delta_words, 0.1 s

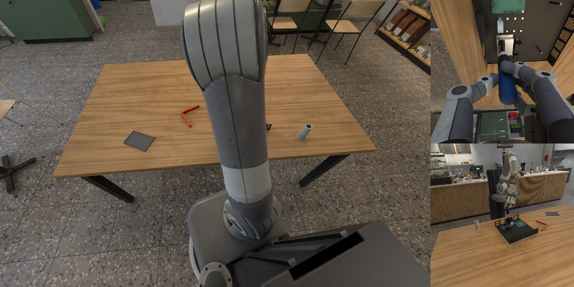R 177 543 621, 32 94 14, -14 -10 98, 25, tips 0 -17 175, 30 5 173, 0 31 180, -30 6 174. Base. Head -22 57. Camera 781, 0 84 55, 100 0 0

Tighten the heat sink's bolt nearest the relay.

R left 1 up 12 tipaway 0 close 15t500518492i500500500m500466488r500500500 E500500
